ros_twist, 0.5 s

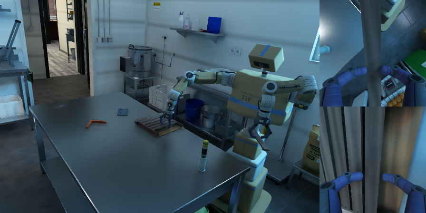R 381 -581 31, -5 -26 -96, 13 95 -27, 36, tips 0 -27 130, 0 26 130. L 448 163 253, -1 0 -100, -61 79 1, 25, tips 0 22 130, 0 -19 129. Base. Camera 1771 480 894, -72 -58 -37, -65 76 7

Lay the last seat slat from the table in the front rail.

right_twist: {linear: {x: 0.001, y: -0.002, z: 0.026}, angular: {x: 0.06, y: -0.02, z: 0.00}}
right_gripper: {position: 0.044}
right_thumb: {thumb_x: 0.000, thumb_y: -0.006, thumb_z: 0.000}
right_index: {index_x: 0.000, index_y: 0.008, index_z: 0.001}
left_twist: {linear: {x: 0.000, y: 0.000, z: 0.000}, angular: {x: 0.00, y: 0.00, z: 0.00}}
left_gripper: {position: 0.010}
left_thumb: {thumb_x: 0.000, thumb_y: 0.000, thumb_z: 0.000}
left_index: {index_x: 0.000, index_y: 0.000, index_z: 0.000}
cmd_vel: {linear: {x: 0.000, y: 0.000}, angular: {z: 0.000}}
